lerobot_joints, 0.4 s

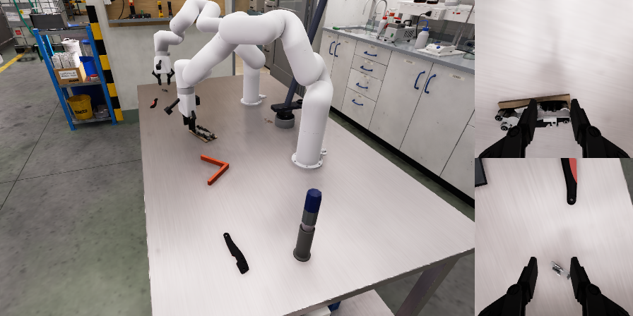R joints -6 46 -46 90 50 76 42, 533 -648 75, 8 32 -94, 94 -33 -4, 47. L joints 39 29 3 107 -2 44 -121, 478 -43 66, 1 0 -100, 27 -96 1, 47. Camera 621 1123 645, -26 -79 -56, -95 31 0
{"right_j1.pos": -5.8, "right_j2.pos": 46.2, "right_j3.pos": -46.5, "right_j4.pos": 90.1, "right_j5.pos": 49.6, "right_j6.pos": 75.5, "right_j7.pos": 41.9, "right_grip.pos": 53, "left_j1.pos": 39.1, "left_j2.pos": 28.5, "left_j3.pos": 2.9, "left_j4.pos": 106.7, "left_j5.pos": -2.1, "left_j6.pos": 44.4, "left_j7.pos": -121.4, "left_grip.pos": 53}

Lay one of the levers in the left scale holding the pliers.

{"right_j1.pos": -9.5, "right_j2.pos": 50.3, "right_j3.pos": -45.0, "right_j4.pos": 85.2, "right_j5.pos": 49.4, "right_j6.pos": 73.2, "right_j7.pos": 37.2, "right_grip.pos": 52, "left_j1.pos": 39.1, "left_j2.pos": 28.6, "left_j3.pos": 2.9, "left_j4.pos": 106.6, "left_j5.pos": -2.1, "left_j6.pos": 44.5, "left_j7.pos": -121.4, "left_grip.pos": 41}
